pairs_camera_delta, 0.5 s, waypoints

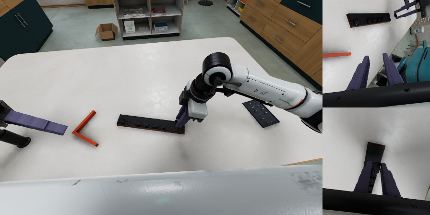R 74 55 494, -21 55 81, -7 81 -58, 22. L -301 67 366, 76 39 52, 63 -25 -74, 34. Base. Camera 523, 0 -56 -83

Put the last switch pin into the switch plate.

R: position x=+5 y=+5 z=+4 rotation rx=-0.1 ry=+4.7 rz=-1.2 grip=-22 | L: position x=-18 y=+6 z=-3 rotation rx=-0.1 ry=-2.6 rz=+0.2 | base forward=+0 left=+0 turn_left=+0.0
